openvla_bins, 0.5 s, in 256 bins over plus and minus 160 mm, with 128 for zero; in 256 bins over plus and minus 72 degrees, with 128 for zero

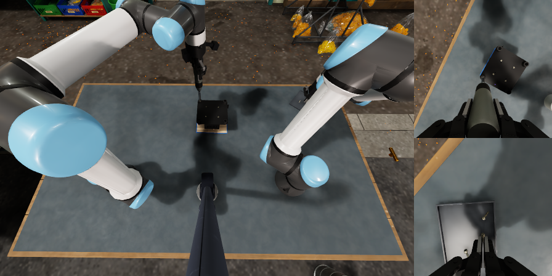R 627 -239 1010, 0 43 90, 71 64 -30, 2. L -40 -289 715, 1 42 91, 46 80 -38, 36. Camera 842, 0 -43 -90

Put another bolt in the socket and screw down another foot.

112 123 104 122 131 149 0 134 121 112 128 125 122 79
